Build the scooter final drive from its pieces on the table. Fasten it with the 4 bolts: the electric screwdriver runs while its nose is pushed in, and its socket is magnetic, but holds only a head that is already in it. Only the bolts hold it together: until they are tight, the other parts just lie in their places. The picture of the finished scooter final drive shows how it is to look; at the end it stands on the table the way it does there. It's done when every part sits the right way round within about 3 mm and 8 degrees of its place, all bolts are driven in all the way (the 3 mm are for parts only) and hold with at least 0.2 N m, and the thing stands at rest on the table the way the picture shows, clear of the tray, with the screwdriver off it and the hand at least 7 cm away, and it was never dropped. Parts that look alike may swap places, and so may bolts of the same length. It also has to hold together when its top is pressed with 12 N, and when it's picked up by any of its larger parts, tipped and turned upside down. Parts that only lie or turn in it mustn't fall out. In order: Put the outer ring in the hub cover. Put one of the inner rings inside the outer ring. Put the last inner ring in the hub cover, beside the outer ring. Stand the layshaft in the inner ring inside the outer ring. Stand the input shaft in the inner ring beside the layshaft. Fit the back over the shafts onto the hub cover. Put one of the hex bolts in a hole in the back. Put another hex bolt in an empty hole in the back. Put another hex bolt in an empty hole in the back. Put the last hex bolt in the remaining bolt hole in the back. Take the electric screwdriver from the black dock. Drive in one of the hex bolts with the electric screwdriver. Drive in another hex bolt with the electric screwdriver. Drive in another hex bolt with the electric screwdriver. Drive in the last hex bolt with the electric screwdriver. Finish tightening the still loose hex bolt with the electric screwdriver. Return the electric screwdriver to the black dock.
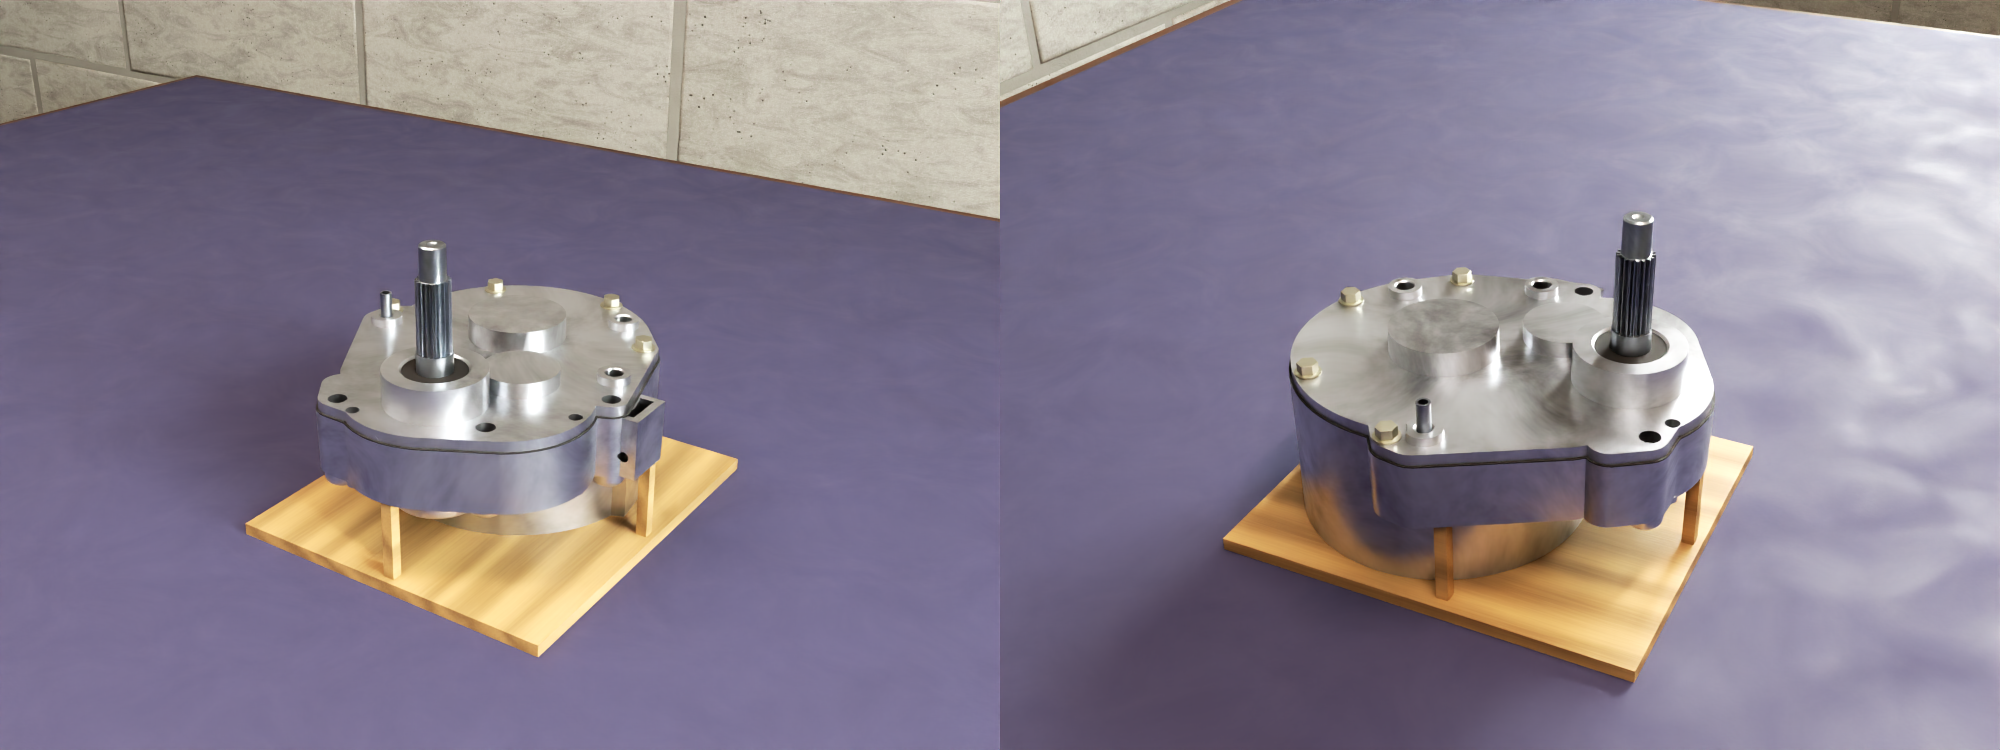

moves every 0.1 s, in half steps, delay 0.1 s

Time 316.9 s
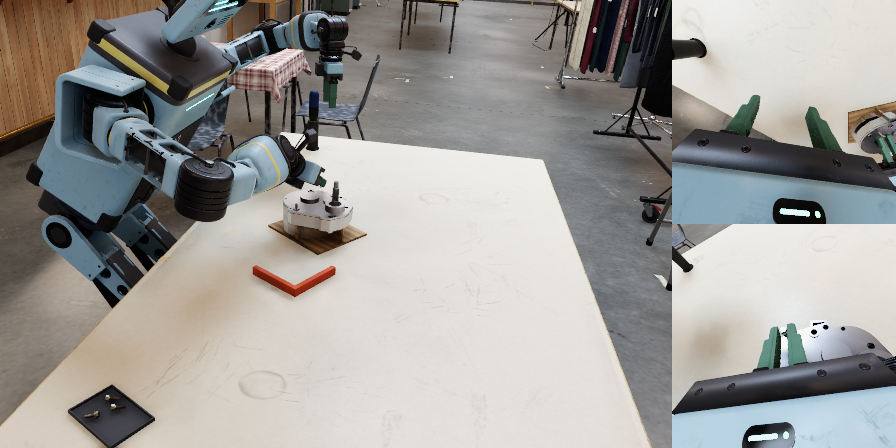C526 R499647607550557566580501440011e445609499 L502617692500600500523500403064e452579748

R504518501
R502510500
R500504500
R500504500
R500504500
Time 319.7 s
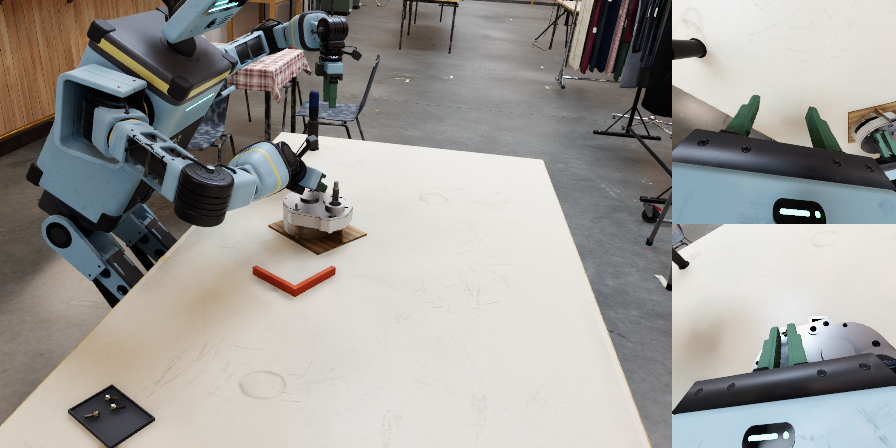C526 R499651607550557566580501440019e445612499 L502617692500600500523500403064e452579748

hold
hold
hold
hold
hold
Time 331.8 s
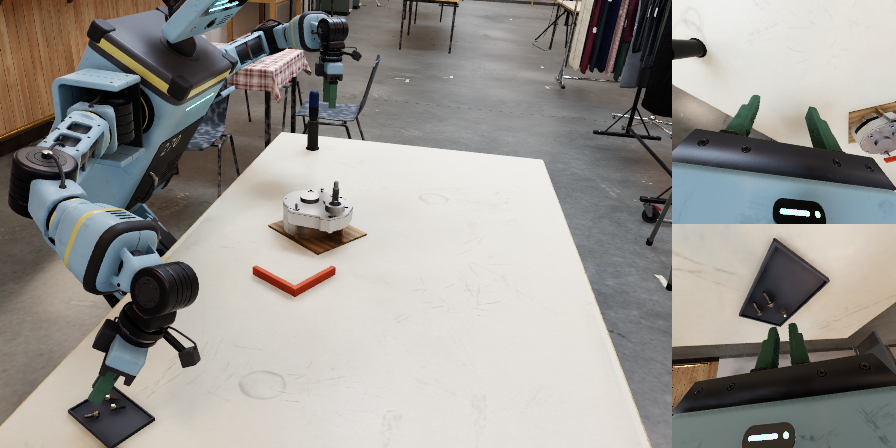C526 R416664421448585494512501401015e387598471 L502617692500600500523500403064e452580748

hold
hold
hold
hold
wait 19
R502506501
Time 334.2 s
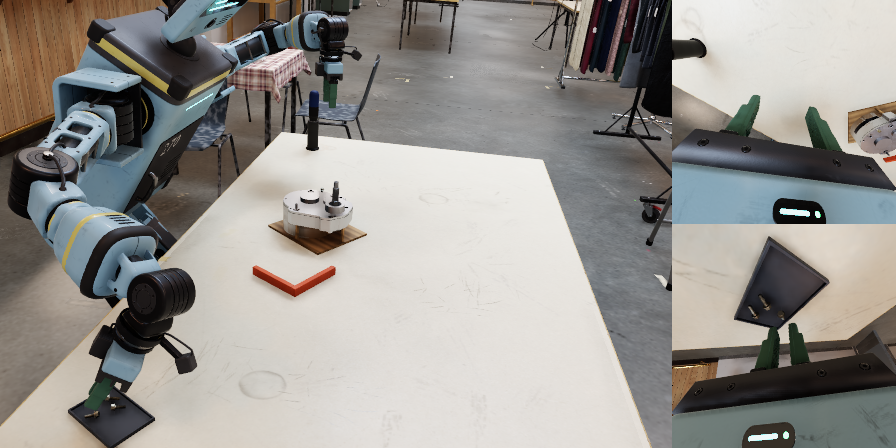C526 R416665421447585494512500401015e387598471 L502617692500600500523500403064e452579748

R504510501500498500500
R504512501
R504510501500496500500
R504510501
R502510501
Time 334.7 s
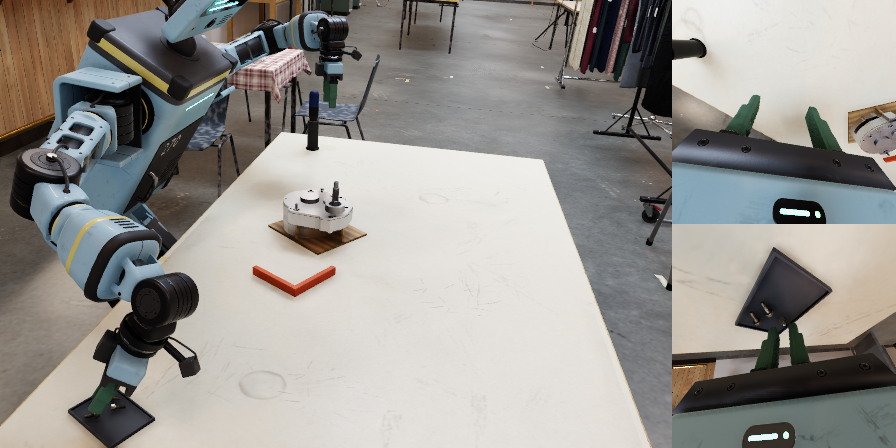C526 R417668421448585493514500401015e388598471 L502617692500600500523500403064e452579748

R498510500
R494510499
R492510500
R494510499
R494510499
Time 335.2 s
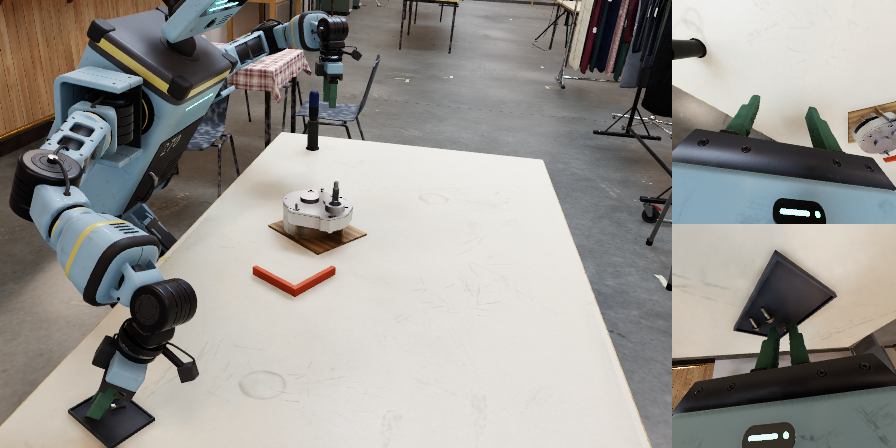C526 R416670421448585493514500401015e388599471 L502617692500600500523500403064e452579748

R494510499
R494508499
hold
hold
R500500500
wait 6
R500500500500500500485
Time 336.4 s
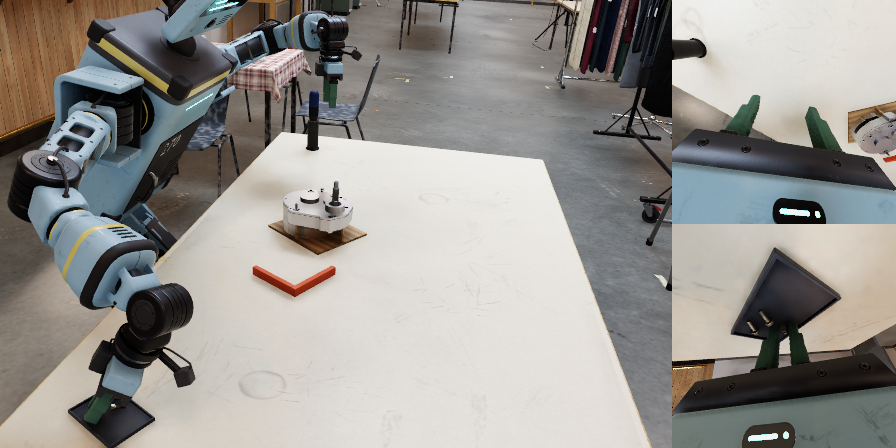C526 R415672421448585493514500401015e387599471 L502617692500600500523500403064e452579748

hold
hold
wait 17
R500498500
R500484502
R501464504500498500500
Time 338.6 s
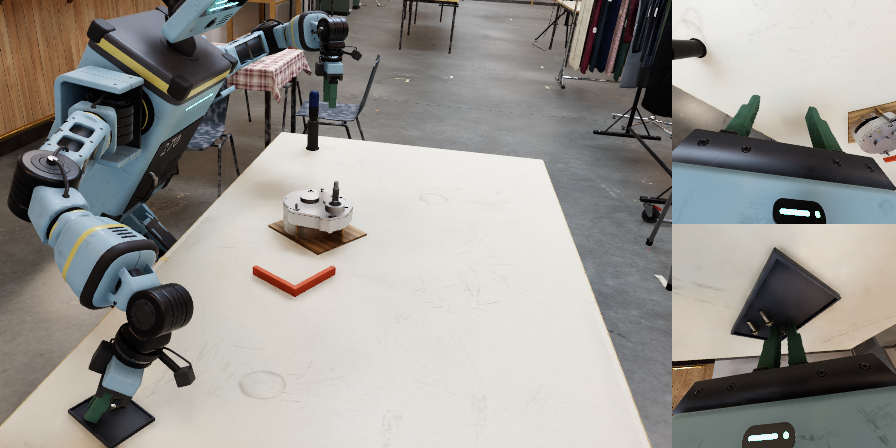C526 R415670421448585492514500401011e386599471 L502617692500600500523500403064e452579748

R507450521506494501500
R519446545514490499500
R529458571520484499500
R536476592526480498500
R538484604530476497500
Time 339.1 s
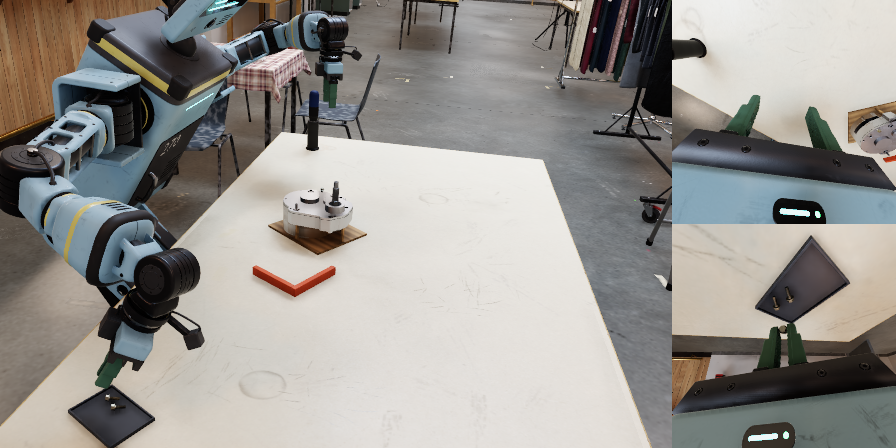C526 R419660433449586497524511404011e381596471 L502617692500600500523500403064e452579748

R537488608532476497500
R537488606532476495500
R536486603532476495500
R536486604531476493500
R539490606531478493500e518492500
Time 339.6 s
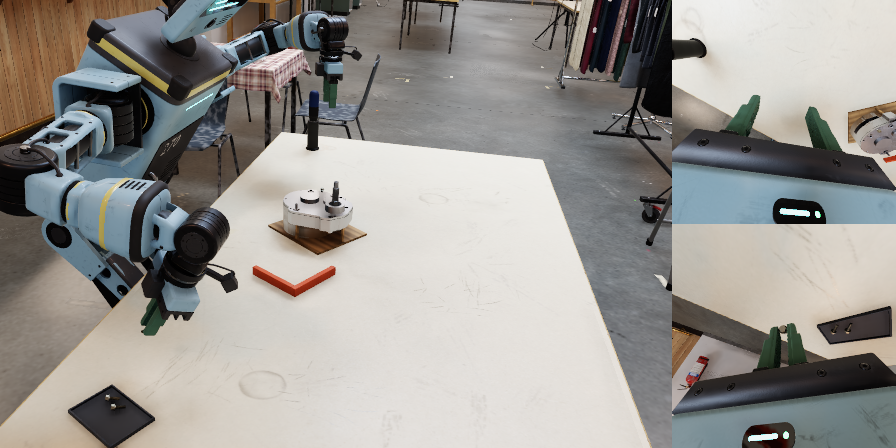C526 R430655464453588510549536420011e381596471 L502617692500600500523500403064e452579748

R539490608531476493500
R541488607531476491500
R539488608530476489500e529496500
R539486608530476489500 Le502508500
R540486610530476489500e539492501
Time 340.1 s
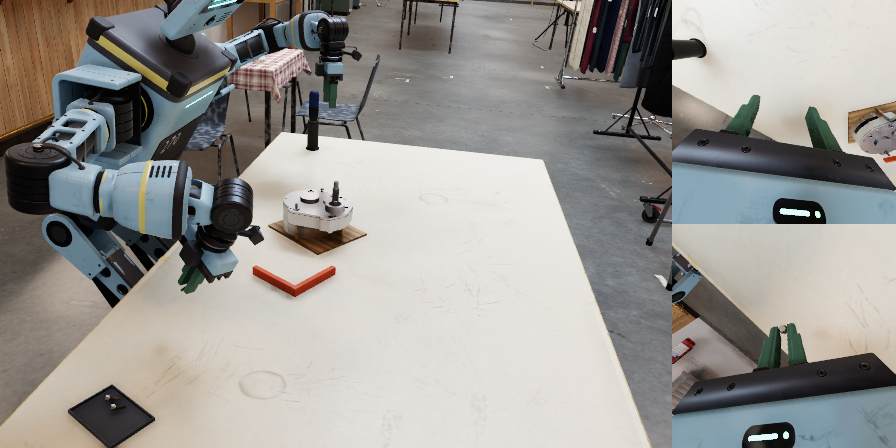C526 R440652490456587522566548443011e389595471 L502617692500600500523500403064e452579748

R538486610530478487500 Le500506500
R539482606529478485500e544488504
R536484604530476487500
R541480606529478485500
R537488606527478485500
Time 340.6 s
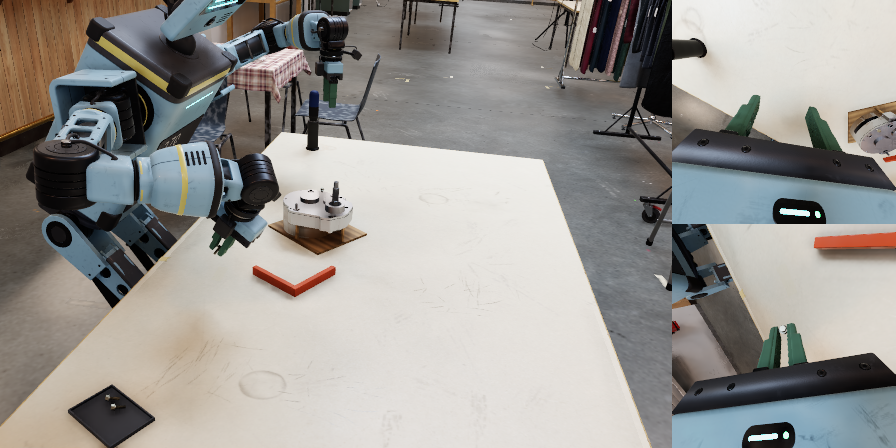C526 R450647518460584535582550473011e401593472 L502617692500600500523500403064e452579748

R539488608527478484500e559498515
R540488610528478481500 Le502506500
R539488606528478481500e564500520
R538488604527478482500 Le500506500
R543482605526480480500e566502530
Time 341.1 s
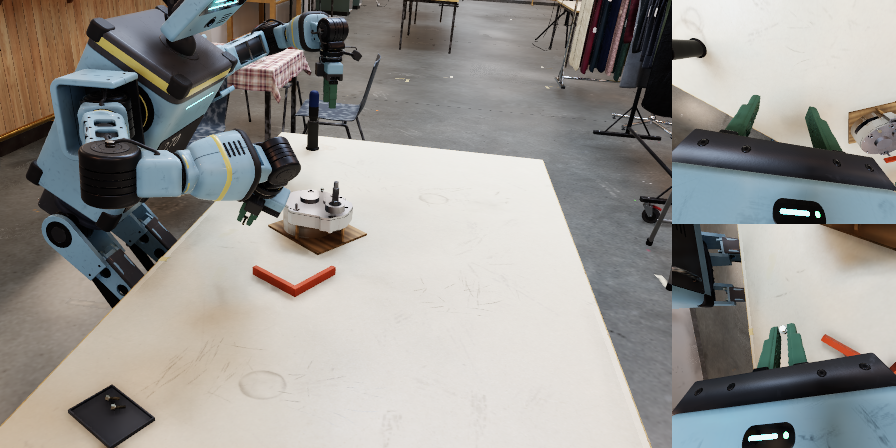C526 R459644547464580548592540504011e418593478 L502618692500600500523500403064e452581748

R545484607526480478500
R540490604526480480500
R540482604526480478500
R536486604526480478500e562512545
R536490604526482478500
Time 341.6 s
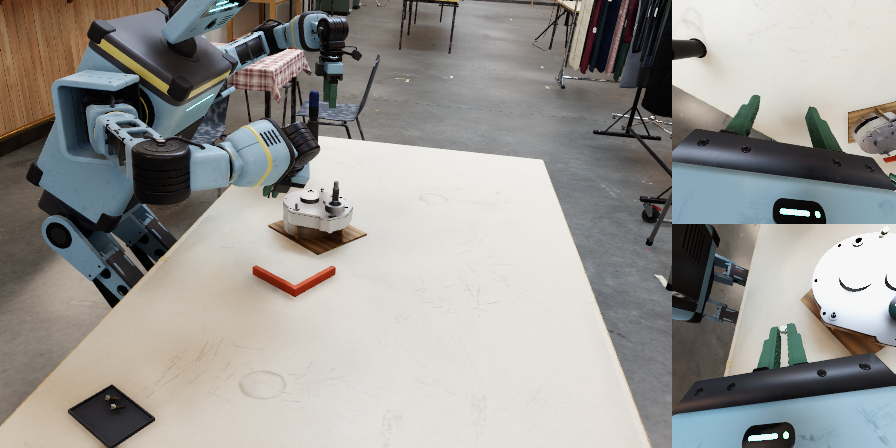C526 R470639575468575559594517529011e436597488 L502617692500600500523500403064e452579748

R533510589520486481500
R525534562515490486500
R516544535510494491500
R507544515
R501530504500500498500
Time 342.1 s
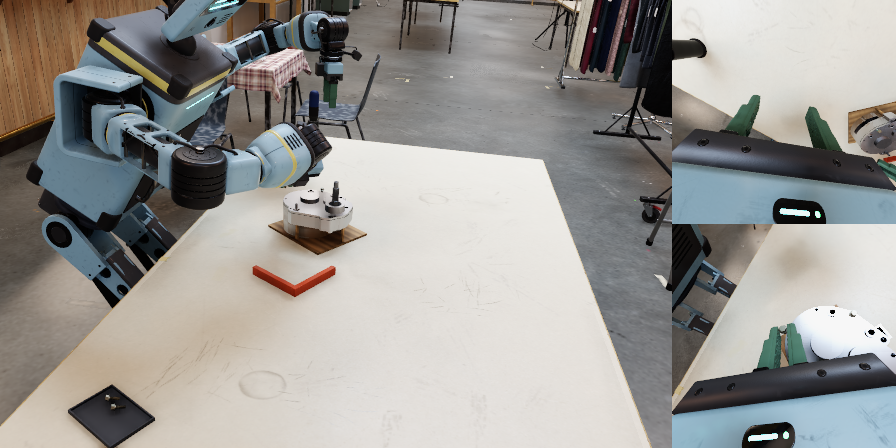C526 R477645593471569566591500541011e444604497 L502617692500600500523500403064e452579748

hold
hold
hold
hold
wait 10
R500504502
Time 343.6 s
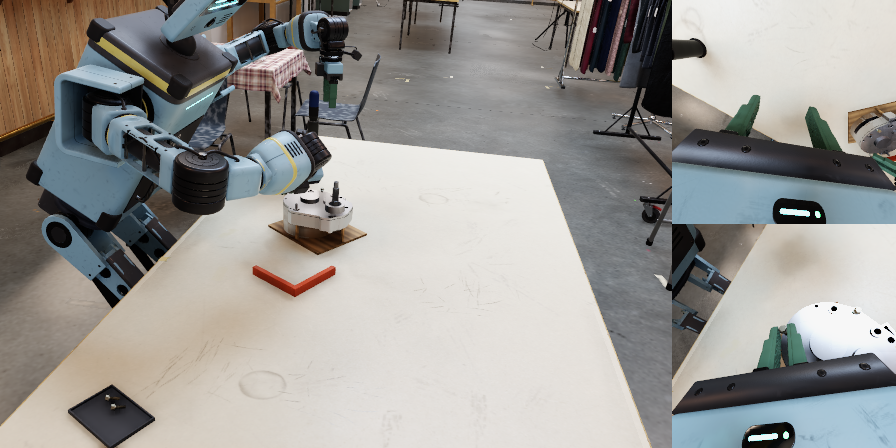C526 R477648593471570566591499541011e444605497 L502617692500600500523500403064e452579748

R500514502
R500518502
R500512502
R500506502
R500506500e502496500
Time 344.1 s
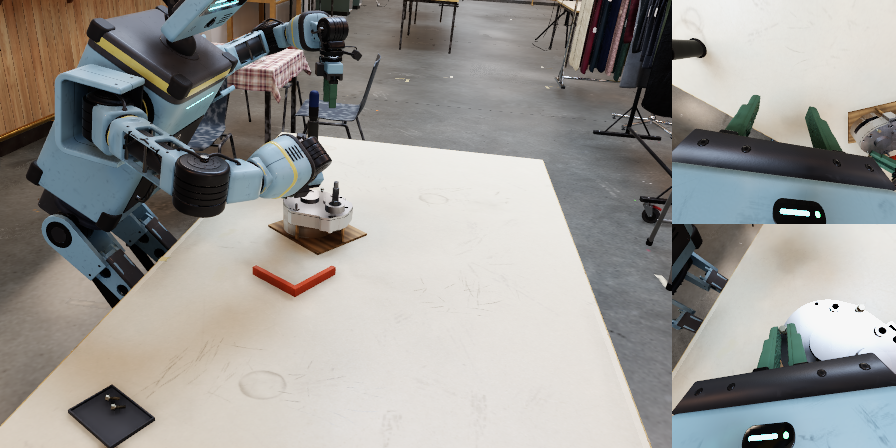C526 R477651593471570566591499541011e445606497 L502617692500600500523500403064e452579748

hold
hold
hold
hold
hold
hold
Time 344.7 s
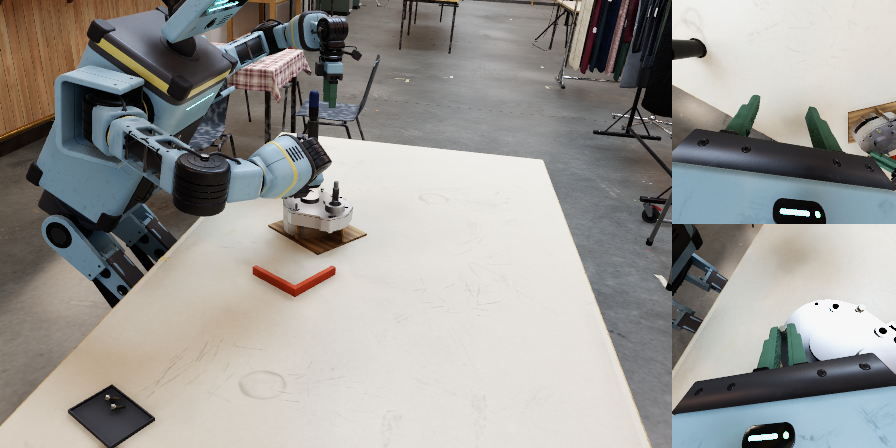C526 R477651593471569566591499541011e445606497 L502617692500600500523500403064e452580748

hold
hold
hold
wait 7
R500502498498500500500
R499498496497500503500
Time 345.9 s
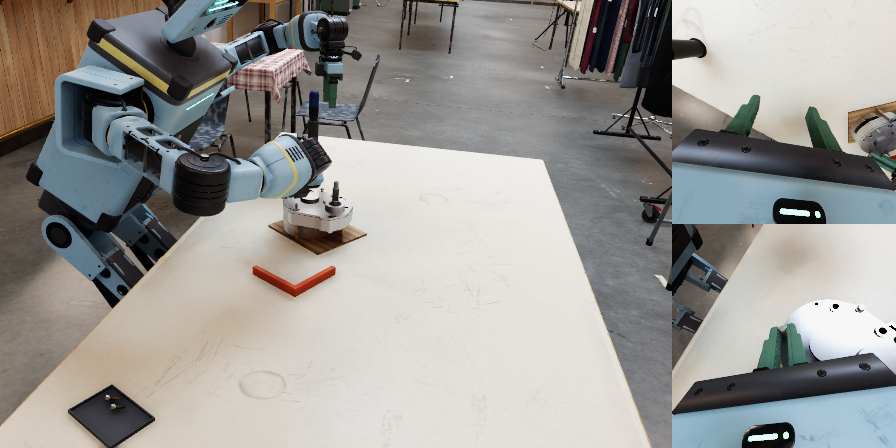C526 R477651593471569566591499541011e445606497 L502617692500600500523500403064e452580748

hold
R500500500
R500504500
R502506500
hold
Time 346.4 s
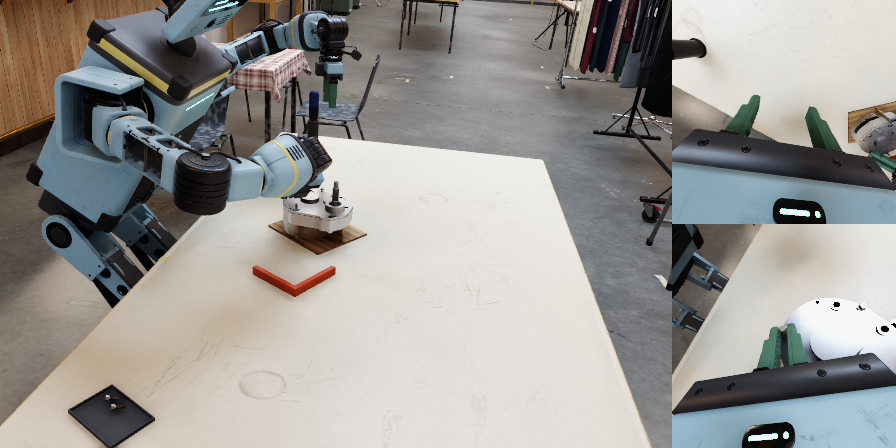C526 R477651593470570565591501541011e445606497 L502617692500600500523500403064e452580748

R502502500
hold
hold
hold
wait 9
R502500500500500498514
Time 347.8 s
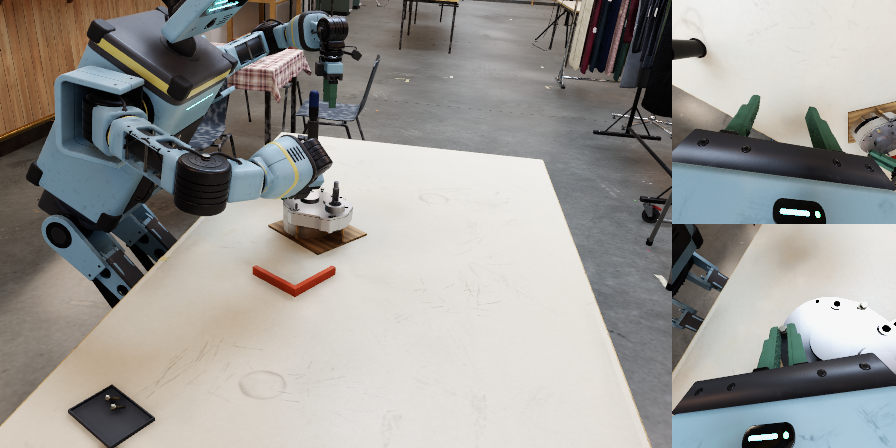C526 R477652593470570565591501541011e445606498 L502617692500600500523500403064e452580748

R502500500500500498507
hold
hold
hold
hold
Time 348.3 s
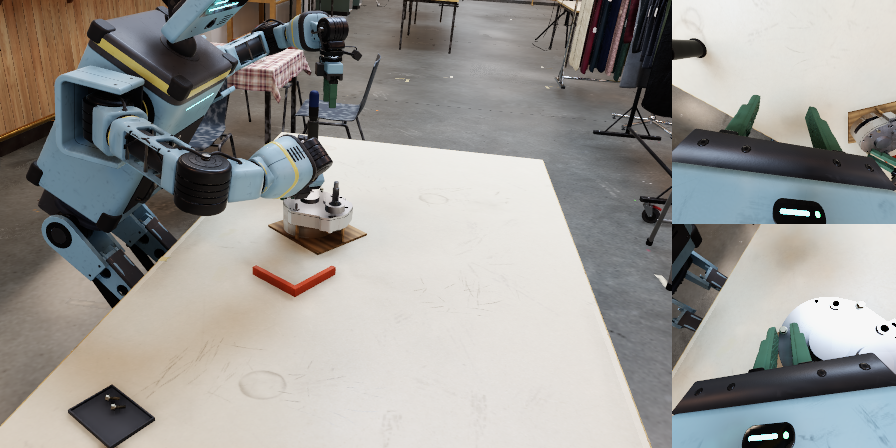C526 R477652593471570565591500541018e445606497 L502617692500600500523500403064e452580748

hold
hold
hold
hold
hold
